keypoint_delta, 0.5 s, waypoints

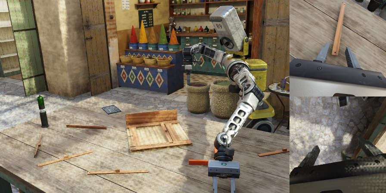R 280 520 1936, 0 100 -1, -13 -1 -99, 110. L 239 646 829, -17 60 -78, -98 0 22, 46. Base. Camera 677, -2 30 95, 100 6 0

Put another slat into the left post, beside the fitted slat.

R500500500 L503523493509494494485494499 B500500500
